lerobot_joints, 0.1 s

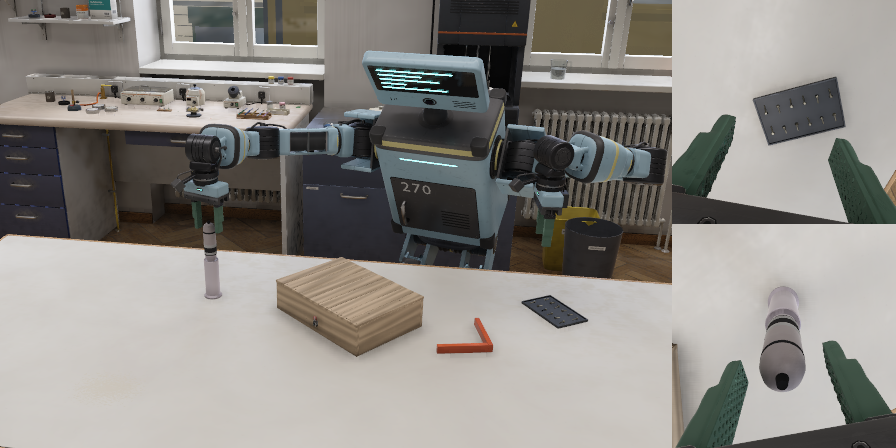R joints 127 41 -83 49 -94 101 12, 643 -439 964, -1 0 -100, -8 -100 0, 56. L joints 153 76 -103 121 -74 101 -24, 398 372 994, -1 0 -100, -94 -34 1, 70. Torso joints 351. Base. Camera 2055 584 1643, -84 -39 -37, -42 91 1
{"right_j1.pos": 127.1, "right_j2.pos": 41.3, "right_j3.pos": -83.2, "right_j4.pos": 49.0, "right_j5.pos": -93.6, "right_j6.pos": 101.4, "right_j7.pos": 12.1, "right_grip.pos": 51, "left_j1.pos": 152.9, "left_j2.pos": 75.6, "left_j3.pos": -103.3, "left_j4.pos": 121.2, "left_j5.pos": -74.0, "left_j6.pos": 101.3, "left_j7.pos": -23.8, "left_grip.pos": 63, "t1.pos": 350.8, "forward.pos": 0.0, "left.pos": 0.0, "turn_left.pos": 0.0}

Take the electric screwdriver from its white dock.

{"right_j1.pos": 124.7, "right_j2.pos": 42.2, "right_j3.pos": -83.2, "right_j4.pos": 50.6, "right_j5.pos": -93.7, "right_j6.pos": 99.1, "right_j7.pos": 12.8, "right_grip.pos": 51, "left_j1.pos": 152.9, "left_j2.pos": 75.6, "left_j3.pos": -103.3, "left_j4.pos": 121.2, "left_j5.pos": -74.0, "left_j6.pos": 101.3, "left_j7.pos": -23.8, "left_grip.pos": 63, "t1.pos": 350.8, "forward.pos": 0.0, "left.pos": 0.0, "turn_left.pos": 0.0}
